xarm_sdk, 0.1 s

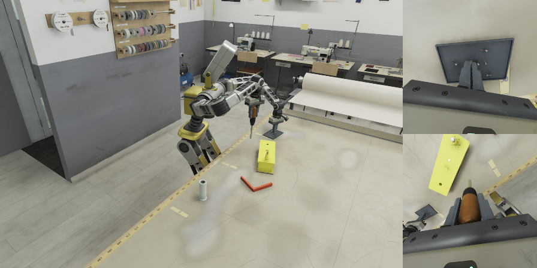R 384 -165 326, 0 0 -100, -64 -77 0, 33. L 485 278 26, 0 -2 -100, -65 -76 1, 2. Base. Camera 639 -1623 982, -33 81 -48, 93 38 1
right.set_servo_cartesian([383.8, -165.3, 326.4, -179.9, 0.0, -40.0])
right.set_gripper_position(254)
left.set_servo_cartesian([485.0, 278.1, 25.9, 179.3, -0.9, -40.3])
left.set_gripper_position(13)
base.move(0.0, 0.0, 0.0)

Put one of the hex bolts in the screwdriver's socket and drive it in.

right.set_servo_cartesian([383.5, -165.2, 327.5, -179.8, -0.1, -40.0])
right.set_gripper_position(0)
left.set_servo_cartesian([476.3, 247.8, 47.7, 175.2, -4.8, -43.6])
left.set_gripper_position(0)
